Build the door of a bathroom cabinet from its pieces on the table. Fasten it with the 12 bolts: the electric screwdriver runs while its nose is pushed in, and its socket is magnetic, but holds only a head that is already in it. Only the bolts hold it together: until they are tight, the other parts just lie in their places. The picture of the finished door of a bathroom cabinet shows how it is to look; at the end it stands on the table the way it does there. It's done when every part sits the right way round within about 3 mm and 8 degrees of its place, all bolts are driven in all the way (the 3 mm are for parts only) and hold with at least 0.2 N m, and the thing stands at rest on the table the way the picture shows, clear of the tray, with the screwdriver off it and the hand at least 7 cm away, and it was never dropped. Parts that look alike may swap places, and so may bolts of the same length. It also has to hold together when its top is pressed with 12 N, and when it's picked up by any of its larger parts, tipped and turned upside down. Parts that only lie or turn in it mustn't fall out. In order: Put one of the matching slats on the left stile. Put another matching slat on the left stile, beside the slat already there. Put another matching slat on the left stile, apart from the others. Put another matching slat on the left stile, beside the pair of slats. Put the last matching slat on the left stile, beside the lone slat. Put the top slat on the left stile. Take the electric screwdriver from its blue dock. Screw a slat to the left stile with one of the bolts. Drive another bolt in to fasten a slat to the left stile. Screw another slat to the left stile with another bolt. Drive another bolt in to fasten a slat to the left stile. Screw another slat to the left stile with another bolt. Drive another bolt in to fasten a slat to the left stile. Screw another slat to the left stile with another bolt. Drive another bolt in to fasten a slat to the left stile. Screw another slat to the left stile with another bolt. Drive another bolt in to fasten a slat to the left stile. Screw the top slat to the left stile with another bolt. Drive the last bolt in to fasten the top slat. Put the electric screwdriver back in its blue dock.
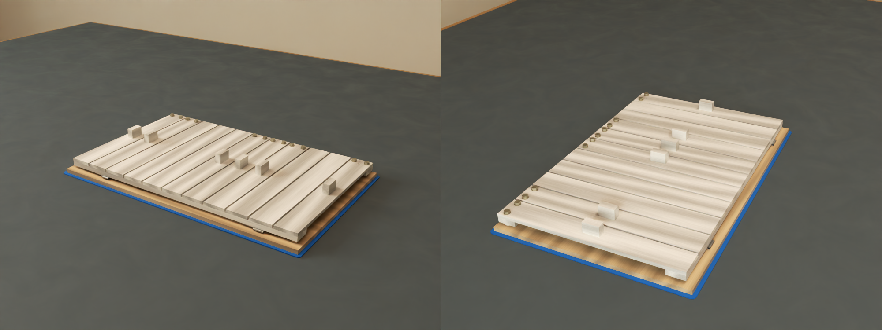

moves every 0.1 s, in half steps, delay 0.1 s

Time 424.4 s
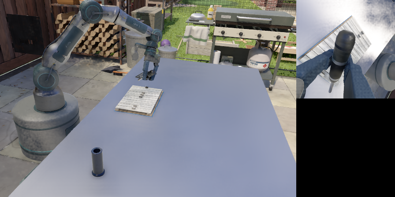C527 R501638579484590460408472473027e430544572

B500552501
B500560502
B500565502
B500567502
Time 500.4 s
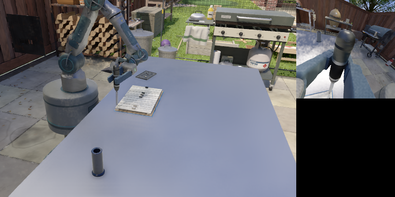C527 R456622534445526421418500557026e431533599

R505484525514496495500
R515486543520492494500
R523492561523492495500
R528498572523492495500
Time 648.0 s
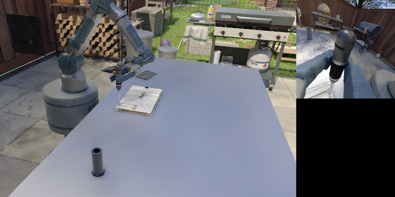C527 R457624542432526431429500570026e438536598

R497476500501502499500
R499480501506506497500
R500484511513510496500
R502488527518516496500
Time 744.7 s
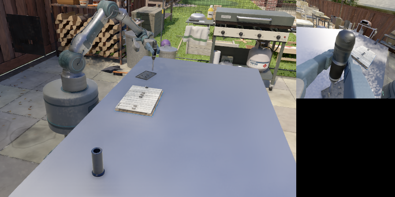C527 R516623665537531413408498460026e437553662

R530496468526500521500
R532504464527498523500
R531510464526498524500
R530516466528498525500
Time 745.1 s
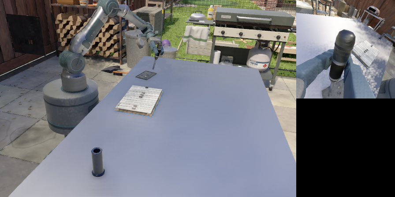C527 R522624658531552420409490459026e438549654

R532520469528500524500
R529526470528500524500
R527532471526500523500
R524534472526498523500
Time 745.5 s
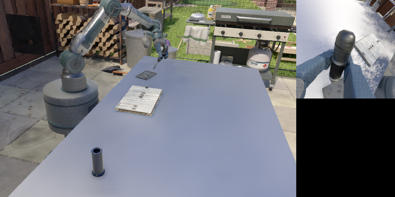C527 R529629652519571432412482456026e443548647

R524536472526498523500
R523540474528500524500
R520544477526500524500
R515544481523500520500
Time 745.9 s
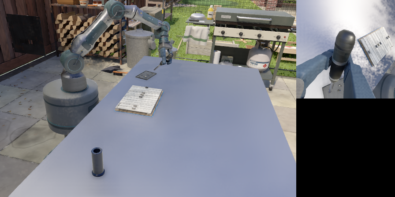C527 R534638647506584446416475452026e450551641

R509542484521500516500
R506534490515500510500
R502524496508500507500
R499512502
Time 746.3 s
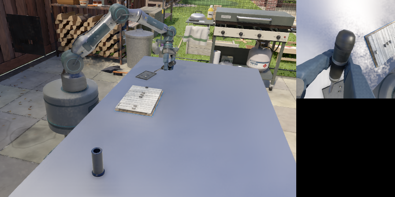C527 R537647644496590457419472448026e456555637

hold
hold
hold
R498496499
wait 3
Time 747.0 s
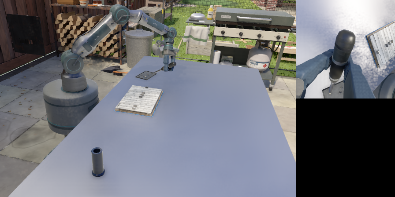C527 R537649644496590457419472448026e458556638

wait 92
R496498503502498501500
R494502506502496501500
R492506507501496498500
R492506507
R492504507
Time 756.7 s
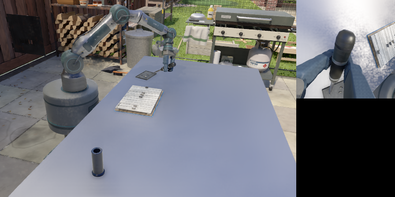C527 R536650646496590457420472447026e457556638

R493504505502500501500
R493500505
R490496506
R487494511
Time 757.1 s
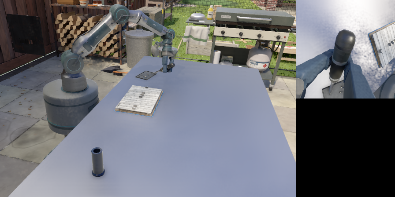C527 R535652647497591458420472446026e457556639

R485496514
R487496515
R485496514
R483496513
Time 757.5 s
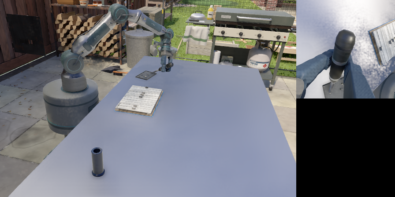C527 R533652650497591458420472446026e456555640

R481494512
R482494511
R484496512
R485498514
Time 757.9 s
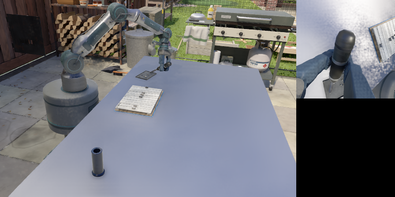C527 R529651652497591458420472446026e454554641

R485496514
R483494513500500500500
R482494515
R482496515
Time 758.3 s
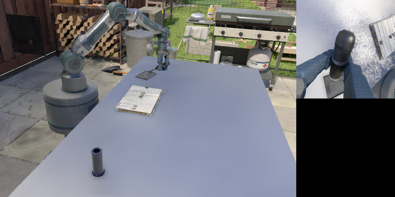C527 R527652655497590458420472446026e452553642

R486496513
R485496505500502500500
R484494500500506500500
R474496492500516500500
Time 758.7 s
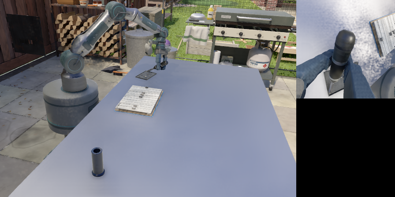C527 R524652658496590457420472447026e451552643

R465496485500528500500
R456498480502534501500
R452496479502536501500
R453494483500536500500
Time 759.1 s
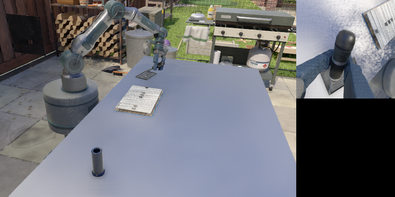C527 R518652655489590459412472461026e450550641

R454492487500536500500
R453494489500536500500
R453494492502536500500
R464494497502528500500
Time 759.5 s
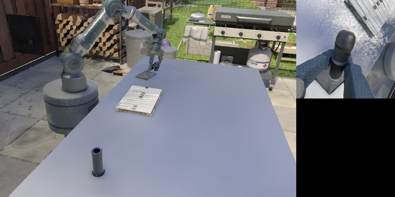C527 R508651652479590463405472485026e447547638

R482496500
R496496498
R500496494
R500492492
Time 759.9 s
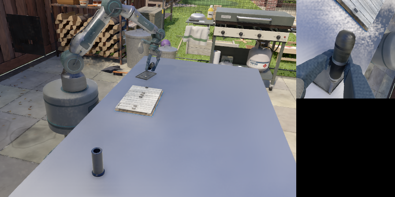C527 R504651652475591466404472497026e446546637

R500488490
R500488492
R498492496
hold
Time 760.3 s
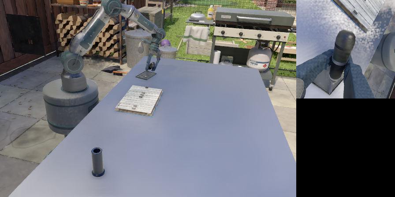C527 R504650650475591466404472497026e446545636

hold
R498496498500500500500
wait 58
R498494500500502502500
R500494502496506512500
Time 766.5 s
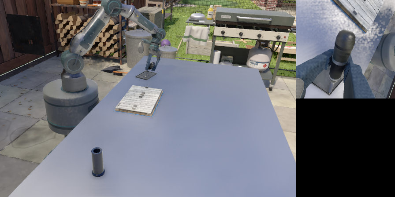C527 R504650650474590466404472497026e446545636

R500492502495510522500
R498494504492514531500
R498490504491514533500
R499490506490516533500
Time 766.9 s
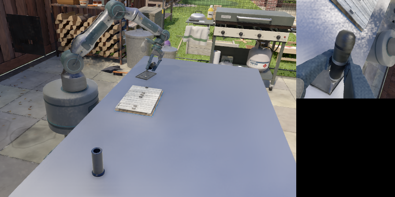C527 R504649651460585465409459504026e453552638

R499490506492514530500
R497496507495508517500
R497500505
R495500505
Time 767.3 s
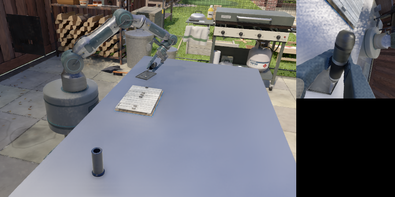C527 R505648652441573465420442514026e463563640

R497500503503498495500
R498504500505490486500
R500506500509484475500
R502506498510480469500
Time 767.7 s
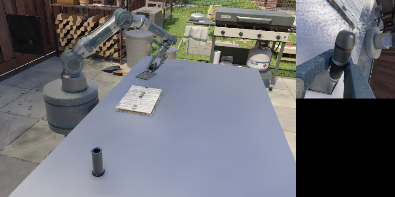C527 R505649653445575464417445512026e461561641

R504506497509478470500
R508506497508480471500
R508504497510480471500
R508504498509482474500
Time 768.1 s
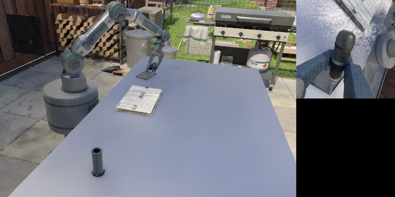C527 R506651652466587463407462497026e452551639

R506502498508484474500
R508502498507484476500
R506502498506484476500
R506500499507484479500
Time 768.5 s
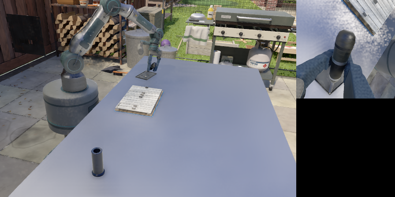C527 R508652652487593466403480483026e443544637

R504500499505486479500
R504498501504486480500
R504498501504488481500
R504500501505488483500
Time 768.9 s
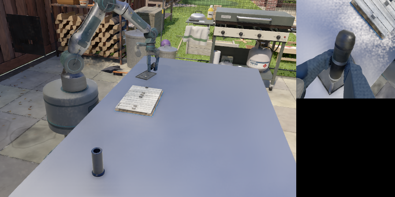C527 R509653652504595470404496473026e437539634

R504498501505488485500
R502496501
R499492502
R499490502
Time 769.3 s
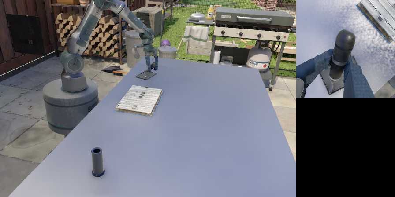C527 R510653652516595473406507467026e433536633

R497488503
R497488503
R497490503503500499500
R497492501
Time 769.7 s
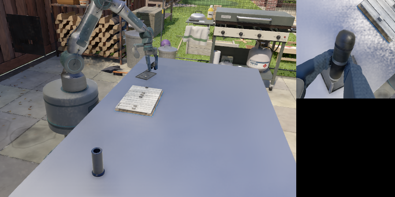C527 R510652653516595473406506466026e432536633

R498490499
R499488497
R500486494
R500482489
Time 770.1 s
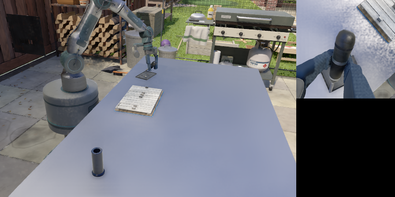C527 R510651653516595473406506466026e432535632

R500478487
R502474490
R501474492
R500482496
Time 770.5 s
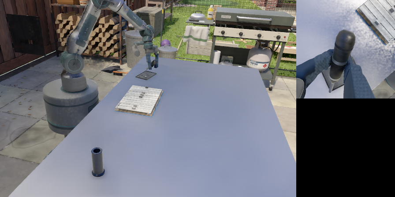C527 R511648651516595473406507466026e430534631

hold
hold
hold
hold
hold
